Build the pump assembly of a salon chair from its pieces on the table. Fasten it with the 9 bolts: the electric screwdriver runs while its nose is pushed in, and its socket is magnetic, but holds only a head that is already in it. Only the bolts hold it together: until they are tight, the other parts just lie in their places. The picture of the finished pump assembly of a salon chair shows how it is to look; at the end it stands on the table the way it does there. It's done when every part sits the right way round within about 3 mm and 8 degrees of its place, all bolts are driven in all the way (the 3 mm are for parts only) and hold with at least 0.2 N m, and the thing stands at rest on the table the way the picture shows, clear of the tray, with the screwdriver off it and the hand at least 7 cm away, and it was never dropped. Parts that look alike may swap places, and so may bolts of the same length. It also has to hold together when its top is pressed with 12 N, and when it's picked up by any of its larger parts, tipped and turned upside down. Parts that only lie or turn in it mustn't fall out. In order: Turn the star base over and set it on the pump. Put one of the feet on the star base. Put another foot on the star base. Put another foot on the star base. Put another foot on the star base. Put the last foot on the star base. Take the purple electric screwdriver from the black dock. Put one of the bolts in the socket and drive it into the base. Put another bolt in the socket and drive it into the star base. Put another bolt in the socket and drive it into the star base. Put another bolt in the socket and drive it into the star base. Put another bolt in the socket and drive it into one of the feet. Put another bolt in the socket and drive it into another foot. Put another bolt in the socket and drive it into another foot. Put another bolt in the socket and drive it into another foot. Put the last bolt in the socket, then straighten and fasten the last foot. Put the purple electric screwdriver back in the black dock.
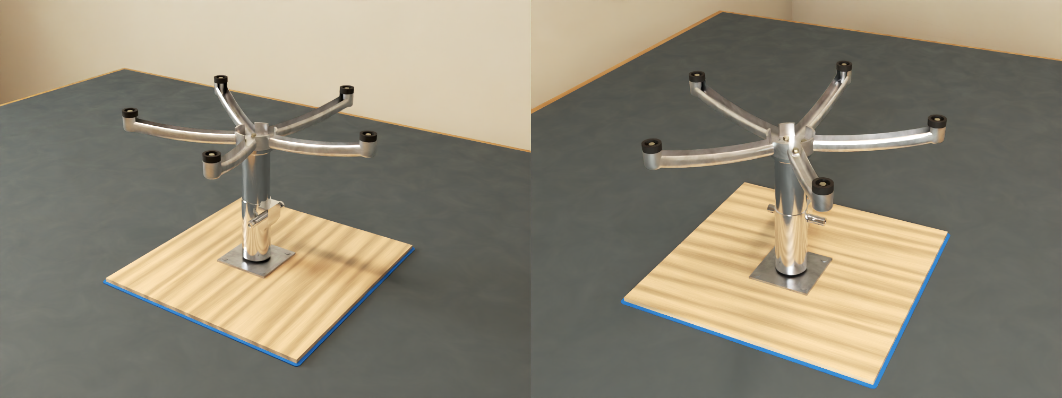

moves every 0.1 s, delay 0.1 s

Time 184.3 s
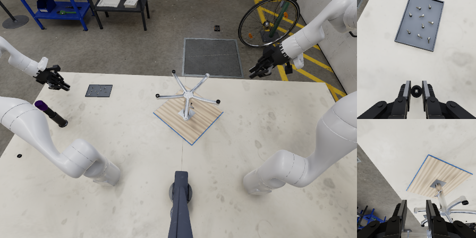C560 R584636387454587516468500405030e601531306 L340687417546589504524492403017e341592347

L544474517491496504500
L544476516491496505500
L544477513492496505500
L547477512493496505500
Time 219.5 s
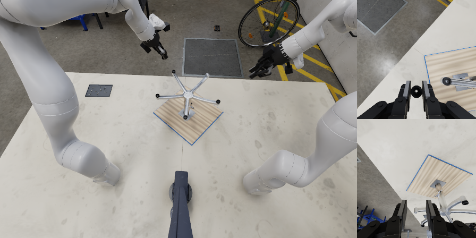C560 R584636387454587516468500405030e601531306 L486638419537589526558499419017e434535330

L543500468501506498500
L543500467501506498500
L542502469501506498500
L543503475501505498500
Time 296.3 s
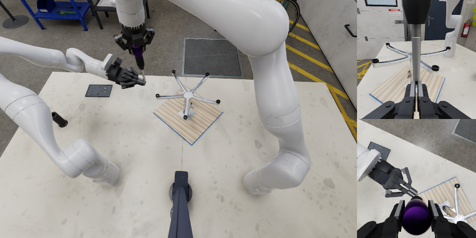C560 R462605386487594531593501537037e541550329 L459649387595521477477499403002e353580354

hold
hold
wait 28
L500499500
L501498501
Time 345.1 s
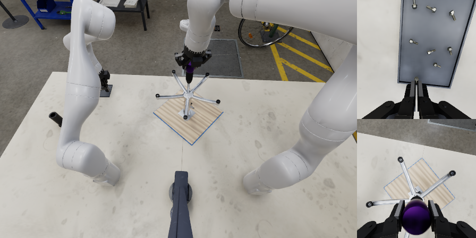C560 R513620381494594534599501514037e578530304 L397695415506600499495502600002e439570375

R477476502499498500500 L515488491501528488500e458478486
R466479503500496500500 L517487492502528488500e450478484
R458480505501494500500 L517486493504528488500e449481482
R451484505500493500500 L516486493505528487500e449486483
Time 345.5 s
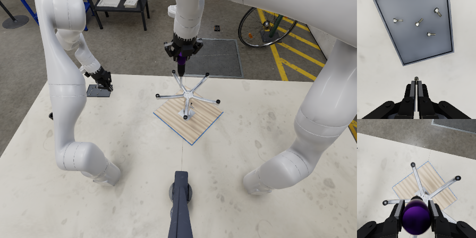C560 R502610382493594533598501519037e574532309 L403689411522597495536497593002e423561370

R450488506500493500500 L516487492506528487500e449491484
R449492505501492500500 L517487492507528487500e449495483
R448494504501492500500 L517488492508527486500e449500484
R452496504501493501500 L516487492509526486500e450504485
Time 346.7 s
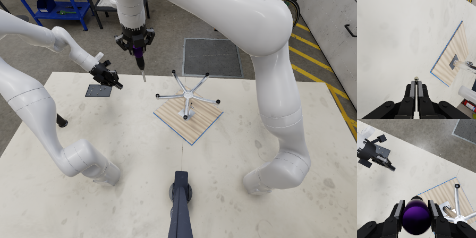C560 R462606386487594532593501537037e542549328 L422674402564576485576435497002e374562355

L517487492517520485500
L517488492518520484500
L517488492519519484500e472520495
L517488492519518484500
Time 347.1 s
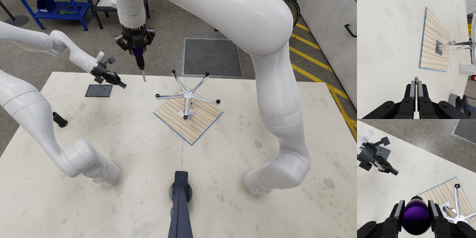C560 R462606386487594532593501537037e542549328 L429669399575564483554426458002e364567352

L517487492520517483500
L517487492521516483500
L517488492522515483500
L519487492523514483500
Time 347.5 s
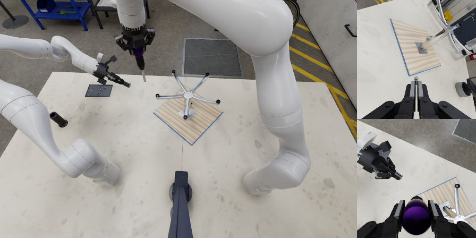C560 R462606386487594532593501537037e542549328 L437663396584550480521435427002e353576350

L519488492523513483500
L520487492524512483500
L521488491524510483500
L522489491523509484500
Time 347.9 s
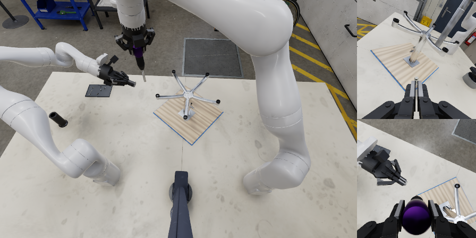C560 R462606386487594532593501537037e542549328 L446658392591535478492464407002e344588349

L521491491520507486500
L519493492517506488500
L515495494512504491500
L511497497507502495500
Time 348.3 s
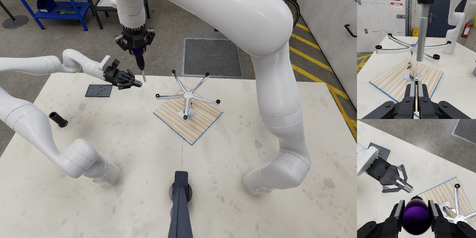C560 R462606386487594532593501537037e542549328 L455654389595523477477494403002e338601349

L505498498
L501500499500500499500
L500500500
hold
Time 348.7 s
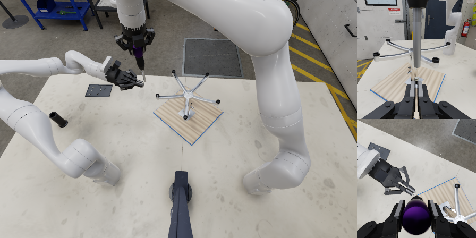C560 R462606386487594532593501537037e542549328 L457653388595520476476499403002e337604349

hold
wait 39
L501500499
L502499499
L504498499
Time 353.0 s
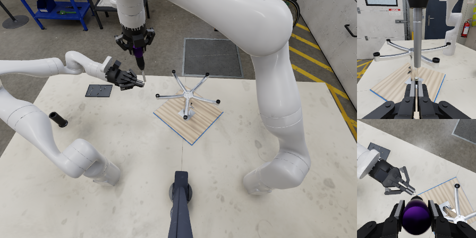C560 R462606386487594532593501537037e542549328 L457653388595520477476499403002e337604349

L506496498
L506495497
L505495498
L503496499
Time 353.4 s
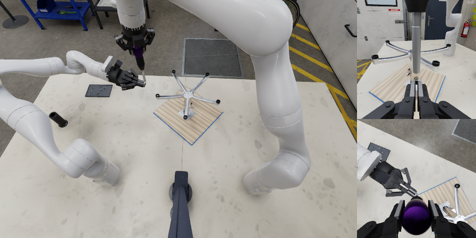C560 R462606386487594532593501537037e542549328 L459652387595520477476498403002e338603350

L502497500
L500496500
L500495500
L499496501
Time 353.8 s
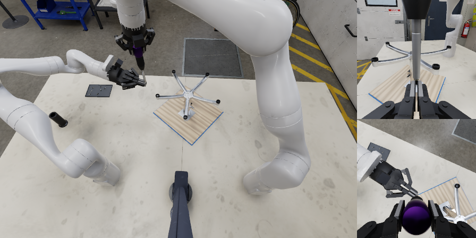C560 R462606386487594532593501537037e542549328 L460650387595520477476498403002e338602350

hold
hold
L500500499
L500500498
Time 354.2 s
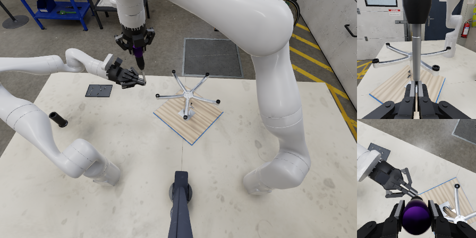C560 R462606386486594532593501537037e542549328 L460650387595521477476499403002e338601349

L501500498
L502500500
L502499501
L500499502
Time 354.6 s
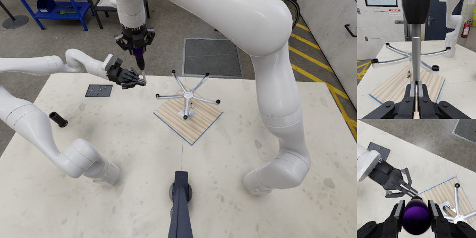C560 R463606386487594532593501537037e542549328 L460650387595521477477499403002e338601349

L499500502
L498500501
L498500499
L499499498
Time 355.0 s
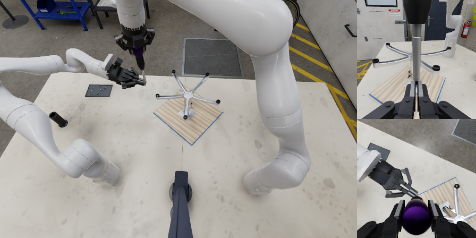C560 R462606386487594533593500537037e542549327 L460650387595520476476499403002e338602350

L500499497
L501499498
hold
hold
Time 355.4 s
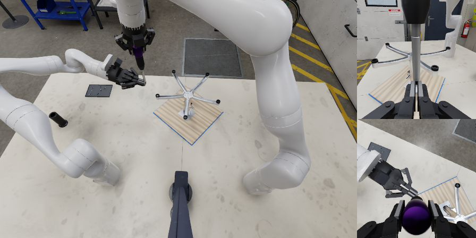C560 R462606386486594531593501537037e542549328 L460650387595521477477498403002e338601349

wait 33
L500499500
L501498501
L501496502
L501495501
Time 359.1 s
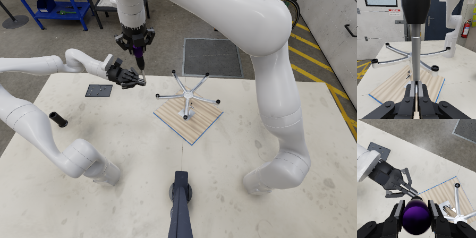C560 R462606386487594532593501537037e542549328 L460649387595521477477498403002e338601349

L500495500
L500495500500500498500
L501496500499500495500
L501498500498500491500
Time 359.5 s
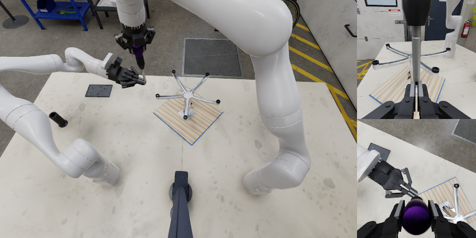C560 R463605386487594532593501536037e542549328 L460648387595520477476499403003e338601349

L502498499498500489500
L502499499497500488500
L502499499498500490500
L501499499499500493500
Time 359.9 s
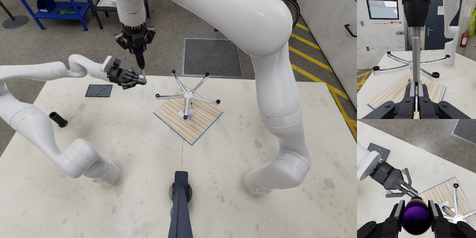C560 R463605386487594532593500536037e542549328 L461648387597506476476499403002e335613350

L501499500
L501501500
L501502500
hold
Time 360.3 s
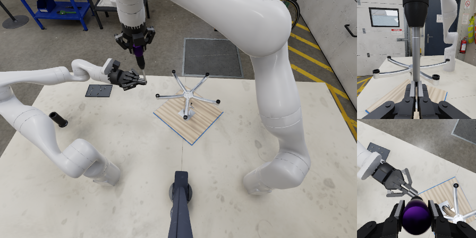C560 R463605386487594532593500536037e542549328 L461649387597500476476499403002e334619351

hold
hold
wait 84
L501500500499500499509
hold
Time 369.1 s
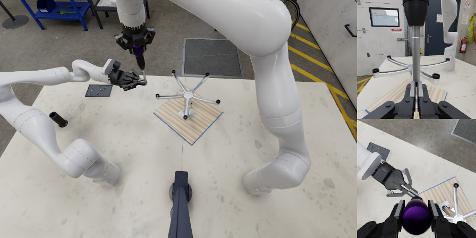C560 R463605386487594532593500536037e542549328 L461649387597500476476499403002e334619351

hold
hold
L499501500
hold
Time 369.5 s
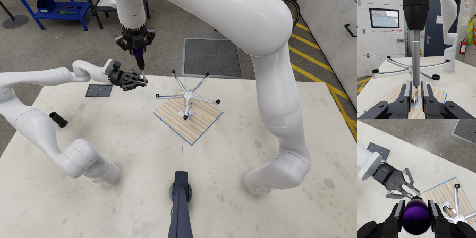C560 R462606386487594532593501537037e542549328 L461649387597499476476499403015e334620351

L498501501
L496502501
R500498500 L493504502498500502500
R501496500 L489506504494500504500
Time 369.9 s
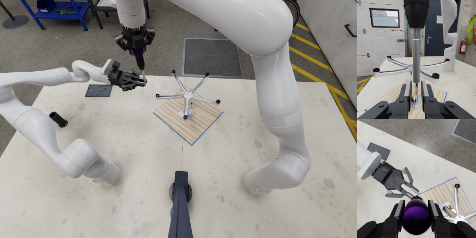C560 R462606386487594532593501537037e542549328 L460650387597500476476498403015e334620351

R505495499 L487507505490500507500
R511494497 L486508506484499510500
R521495495 L486508507480498512500
R531499492 L486509508477497514500
